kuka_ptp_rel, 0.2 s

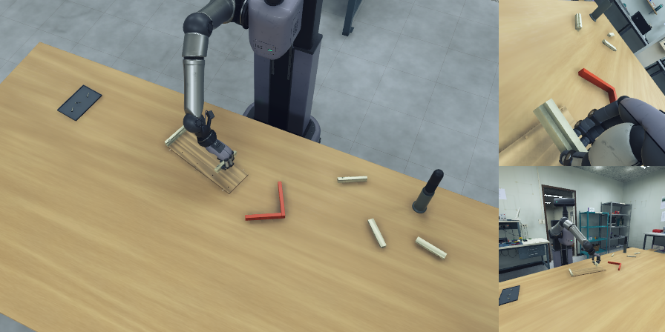R joints 121 -2 16 76 36 -41 -102, 537 42 59, 0 0 -100, 9 100 0, 10, tips 12 26 105, 18 50 105, 3 48 105, -10 45 102. Torso joints 684. Base. Camera 1357 537 1552, -48 -23 -85, -43 90 -1

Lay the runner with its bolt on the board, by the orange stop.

GRIP(0.0)
SET_thumb({thumb_x 1.1, thumb_y -0.9, thumb_z 0.0})
SET_base({forward 5.9, left 12.2, turn_left 0.00})
